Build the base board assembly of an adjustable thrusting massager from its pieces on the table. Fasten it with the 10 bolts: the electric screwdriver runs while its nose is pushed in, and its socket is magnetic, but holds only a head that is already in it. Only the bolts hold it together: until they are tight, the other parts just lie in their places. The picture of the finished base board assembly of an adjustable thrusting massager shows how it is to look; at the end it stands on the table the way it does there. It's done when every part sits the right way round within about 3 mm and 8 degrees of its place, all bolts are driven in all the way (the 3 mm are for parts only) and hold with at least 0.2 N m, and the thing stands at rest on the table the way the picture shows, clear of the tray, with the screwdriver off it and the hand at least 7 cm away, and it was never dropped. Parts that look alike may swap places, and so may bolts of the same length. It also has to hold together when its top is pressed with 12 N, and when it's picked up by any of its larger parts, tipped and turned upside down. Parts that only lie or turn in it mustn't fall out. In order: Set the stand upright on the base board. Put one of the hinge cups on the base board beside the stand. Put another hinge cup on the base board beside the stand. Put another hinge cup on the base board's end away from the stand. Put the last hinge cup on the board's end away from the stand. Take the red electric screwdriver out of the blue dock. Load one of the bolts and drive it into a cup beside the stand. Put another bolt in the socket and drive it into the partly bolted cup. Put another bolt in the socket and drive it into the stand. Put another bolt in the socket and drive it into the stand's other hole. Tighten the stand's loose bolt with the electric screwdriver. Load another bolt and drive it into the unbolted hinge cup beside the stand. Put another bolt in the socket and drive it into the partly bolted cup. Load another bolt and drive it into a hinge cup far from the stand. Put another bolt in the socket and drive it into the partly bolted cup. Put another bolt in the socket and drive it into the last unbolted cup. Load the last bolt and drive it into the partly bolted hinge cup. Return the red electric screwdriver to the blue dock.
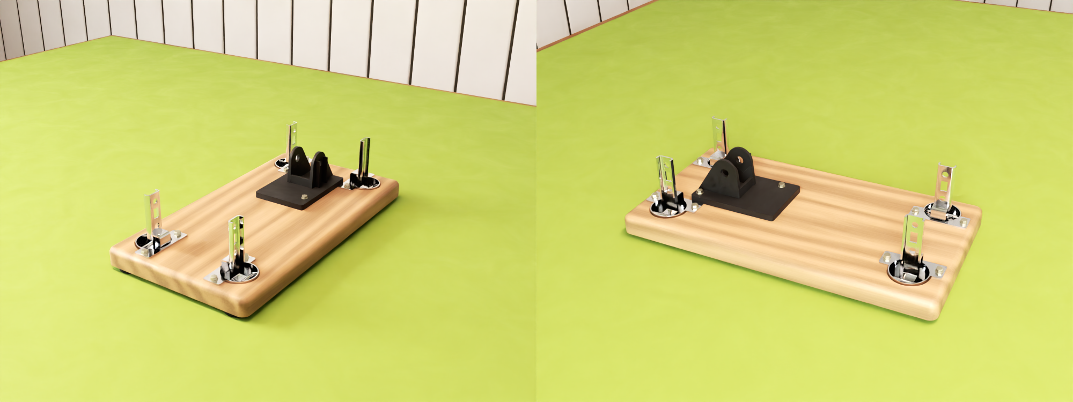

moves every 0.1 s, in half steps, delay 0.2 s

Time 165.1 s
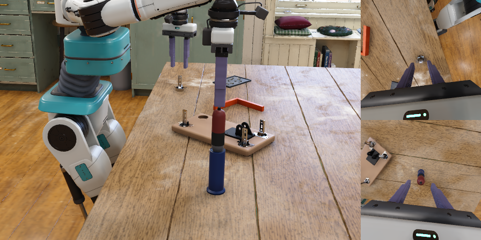C521 R522591523496600502490501401070e454546536 L502630726503600504406501535044e476541795

L500502500
hold
hold
hold
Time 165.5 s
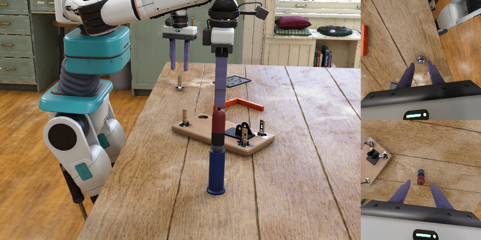C521 R522591523496600502490501401070e453545536 L503632726503600504406501535044e477542795

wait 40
L500504500
L501514502
L501526504500498500500
L501538504500496500500e504524499
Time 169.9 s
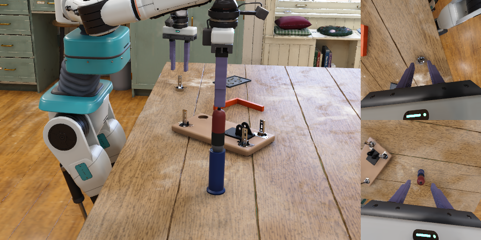C521 R522591523496600502490501401070e453545536 L503633726503600504406501535044e477542795

L499544504
L501538504500498500500
L501528502
L498518501
